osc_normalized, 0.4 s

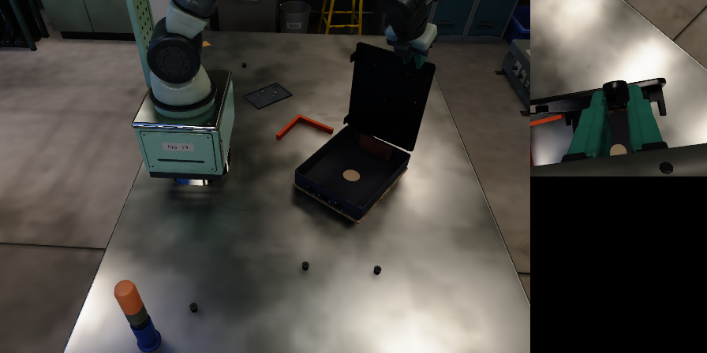R 554 33 339, 35 44 -82, 80 -60 2, 21. Camera 266 -872 831, -5 70 -71, 100 7 -1

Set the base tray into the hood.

[0.058, -0.043, -0.043, 0.023, 0.035, 0.002, 1.00]
